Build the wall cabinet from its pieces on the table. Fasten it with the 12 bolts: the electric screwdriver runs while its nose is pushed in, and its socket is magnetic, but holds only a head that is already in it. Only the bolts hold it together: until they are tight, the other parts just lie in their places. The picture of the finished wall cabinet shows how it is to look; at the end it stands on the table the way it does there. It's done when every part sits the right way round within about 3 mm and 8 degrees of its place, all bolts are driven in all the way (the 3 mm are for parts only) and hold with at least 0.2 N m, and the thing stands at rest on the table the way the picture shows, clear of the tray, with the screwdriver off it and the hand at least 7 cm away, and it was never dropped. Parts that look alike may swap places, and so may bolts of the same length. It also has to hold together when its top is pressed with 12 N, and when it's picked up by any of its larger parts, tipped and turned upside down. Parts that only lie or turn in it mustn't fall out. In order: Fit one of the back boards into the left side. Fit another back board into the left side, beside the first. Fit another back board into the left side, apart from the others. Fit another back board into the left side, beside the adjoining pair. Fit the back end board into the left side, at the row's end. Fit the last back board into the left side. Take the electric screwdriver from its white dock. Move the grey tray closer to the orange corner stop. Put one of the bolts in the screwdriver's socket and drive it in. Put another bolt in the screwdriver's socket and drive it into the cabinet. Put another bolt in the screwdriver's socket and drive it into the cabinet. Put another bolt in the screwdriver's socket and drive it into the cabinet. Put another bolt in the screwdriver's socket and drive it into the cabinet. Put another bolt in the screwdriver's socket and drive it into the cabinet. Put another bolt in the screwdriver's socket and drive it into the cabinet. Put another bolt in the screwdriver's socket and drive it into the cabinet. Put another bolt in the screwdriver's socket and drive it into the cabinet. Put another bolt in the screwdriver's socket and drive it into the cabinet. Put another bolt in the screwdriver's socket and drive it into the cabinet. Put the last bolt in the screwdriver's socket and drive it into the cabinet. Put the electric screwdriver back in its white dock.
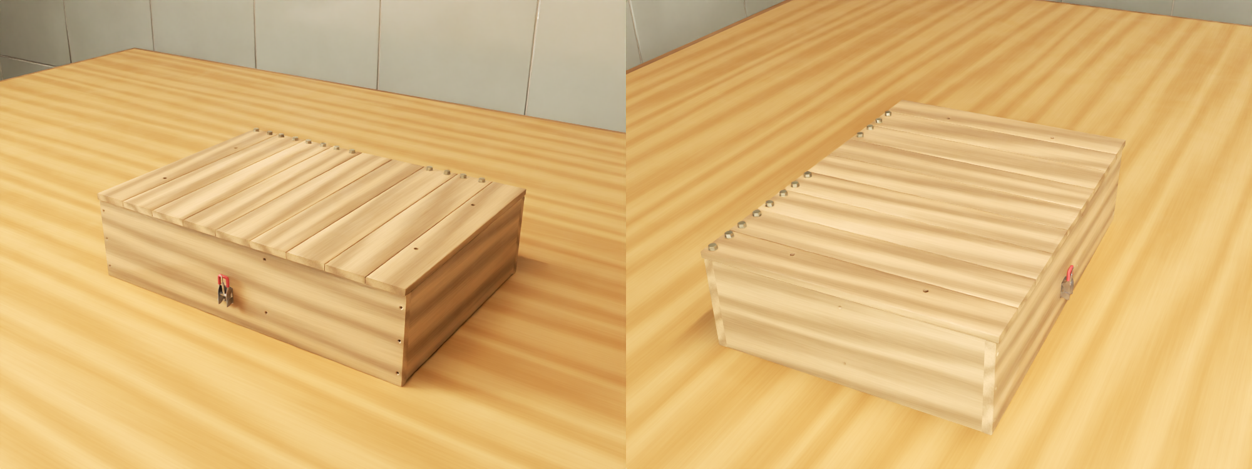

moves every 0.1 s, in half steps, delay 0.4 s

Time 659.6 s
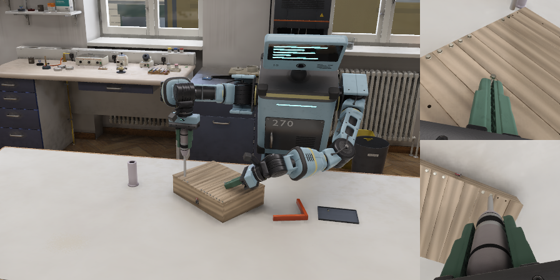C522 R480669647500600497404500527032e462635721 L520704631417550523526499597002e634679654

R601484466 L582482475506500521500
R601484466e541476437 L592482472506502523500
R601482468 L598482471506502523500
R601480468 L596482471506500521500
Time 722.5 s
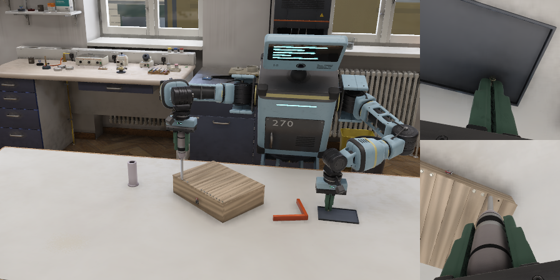C522 R476675651499600497404500526032e461635725 L620726624501600507401500515002e691661645

L500500500
L500496500
R500510500 L500486500501502502500
L496472499502512508500
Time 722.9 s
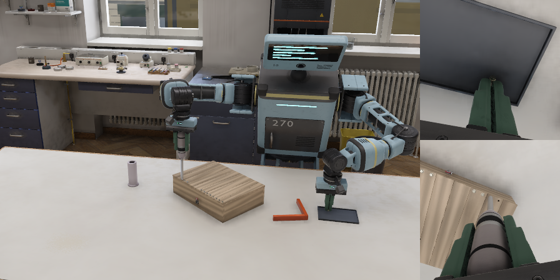C522 R476675651499600497404500526032e461635725 L620726624501600507401500515002e691661645

L485462500502524516500
R499510498 L461454501501540527500
L437448503500552537500
L414446505498560544500
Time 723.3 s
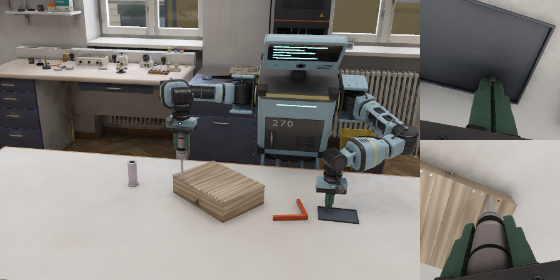C522 R476675651499600497404500526032e461635725 L620725625501600507401499516002e692661645

R500510500 L402450506494560545500
L393460505488560547500
R500510500 L390470506483558550500
L388480506479556551500
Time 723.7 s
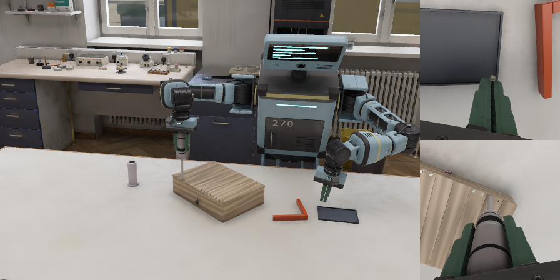C522 R476675650499600498404500527032e461635725 L612715625484598510411481542002e693659645

R500510500 L386486507473554551500
L386490509469550552500e449540502
L386492509467546553500
L385494505463542552500
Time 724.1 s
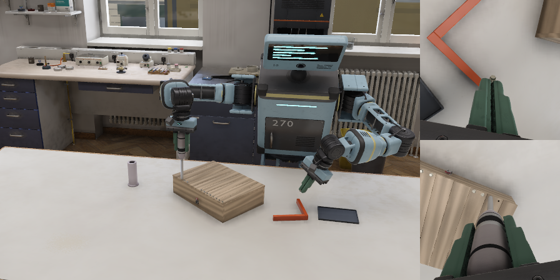C522 R476675651499600497404500526032e461635725 L590706627457589517450461577002e685663644

L385494503462538550500
L387492502468528540500
L391492503477518529500
L393492505486510516500
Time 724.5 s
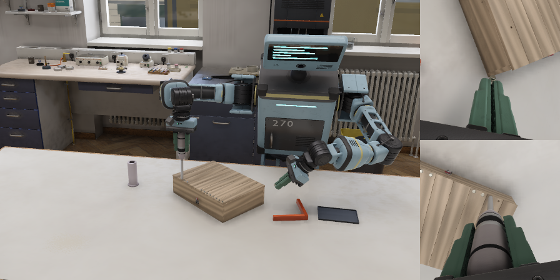C522 R476675651499600497404500526032e461636725 L565703629432571521498470595002e674672644

L396492506
L410492506
L429500505
L457512504
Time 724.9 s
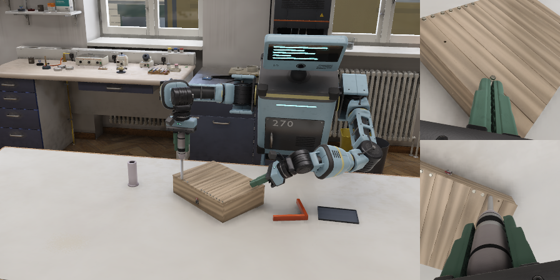C522 R476675651499600497404500526032e461636725 L541701629418553523525496597002e656680648

L482520501
L496520499
L499514498
L500512500
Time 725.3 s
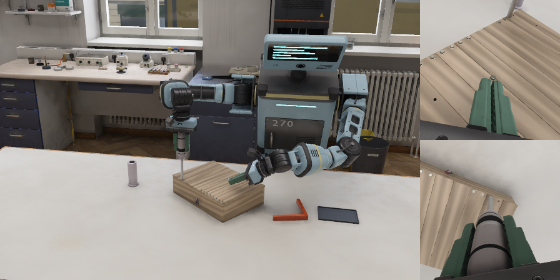C522 R476675651500600497404500526032e461636726 L522700631417551524527499596002e637676651

L500512500
L500512500
L500514500
hold
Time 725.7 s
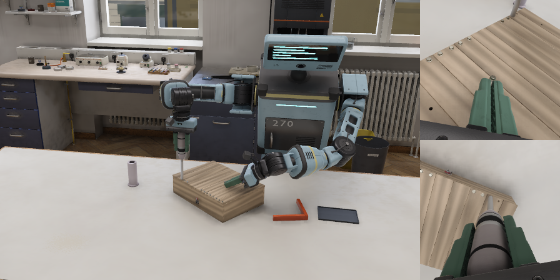C522 R476675651499600497404500526032e461636726 L520703631417551523526499596002e634677653

L500514500499500498500
hold
hold
hold
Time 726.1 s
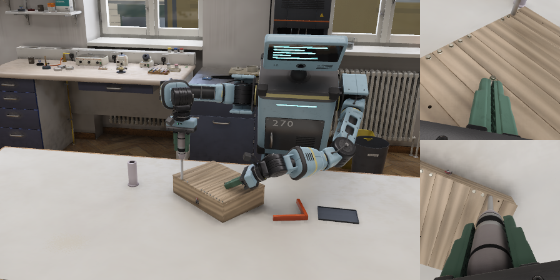C522 R476675651499600497404500526032e461636726 L520704631417551523526500596002e634678653

hold
R499506498
R499496498
R499484498
R500480500
R502476499
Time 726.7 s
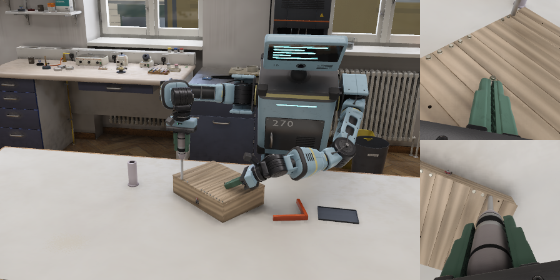C522 R476675651499600497404500526032e461636726 L520705631417550523526500596002e634678653

R503472497 L500512500
R512462492e506480486 L500508500
R535464484 L501500498500500500500
R562472477 L509490495502500506500
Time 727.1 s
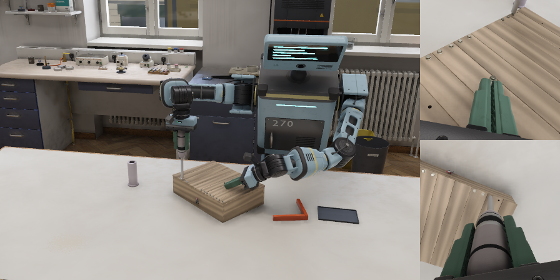C522 R476673651500600497404501527032e461635725 L520705631417550523527500596002e634678653

R585480470 L530482490504500513500
R599482466 L553478483505500517500
R604482465e534474437 L575478477506500521500
R606480462 L587478476506500521500
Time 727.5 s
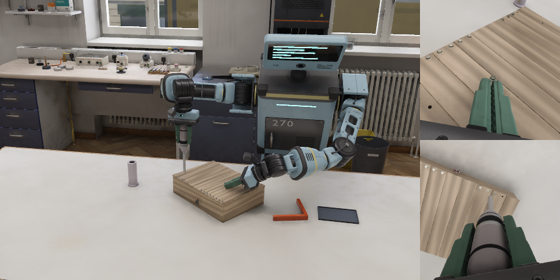C522 R480666649500600497404501527032e462632722 L520704631417550523527500596002e634678653

R604478465 L594482474508500521500
R604478465 L594480474506500523500
R604484465e555474435 L593482476506502521500
R605484467 L589482477505502519500
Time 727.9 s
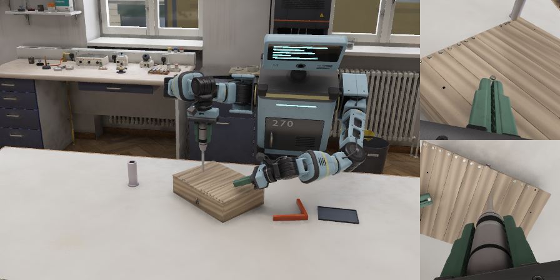C522 R500662642500600497404500526032e468627710 L530700628411539524526500597002e646684652

R601482468 L567486481504500515500
R601484468 L542498488503500510500
R600480464 L517498493
R599482462e584476450
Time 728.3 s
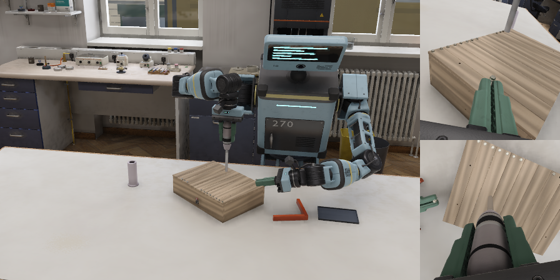C522 R523658634500600498404500527032e479622695 L550696622406524525526500597002e663691654

R590486467 L500500500
R574492473
R545498483
R519504493
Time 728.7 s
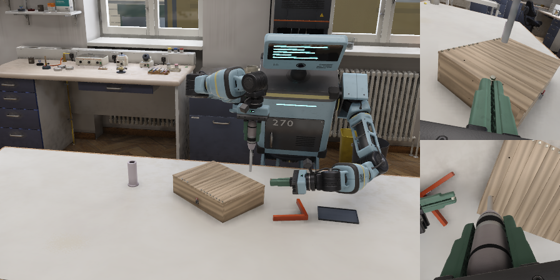C522 R545654626500600498404500527032e494618682 L561694619405516526526500596002e670694656

R504504499
R500502500
hold
hold
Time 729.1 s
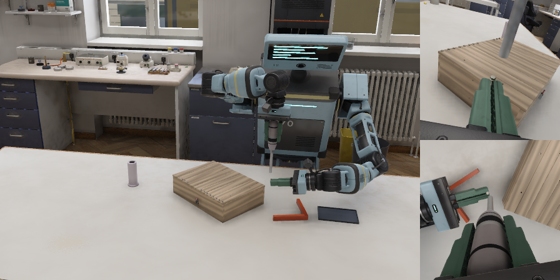C522 R561653620499600498404500526032e508615674 L561694619405516526526500596002e670694656

hold
hold
hold
hold
hold
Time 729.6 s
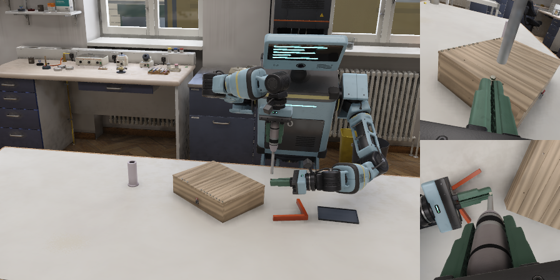C522 R561654620500600497404500526032e508616674 L561694619405516526526500597002e670694656

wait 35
R501500502
R500506500
R499514496
R498518494
R497518497
R498514499 L500498500
R498510501
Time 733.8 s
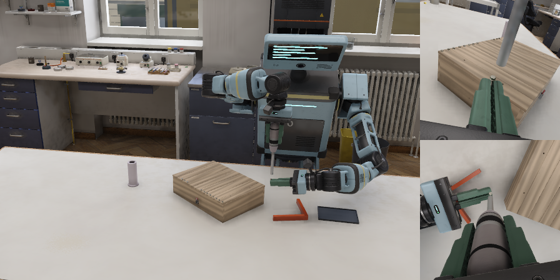C522 R561655620500600497404500526032e508616674 L561694619405516526526500596002e670694656

R500510500
R502512499 L500498500501500502500
R504512499
R506512498
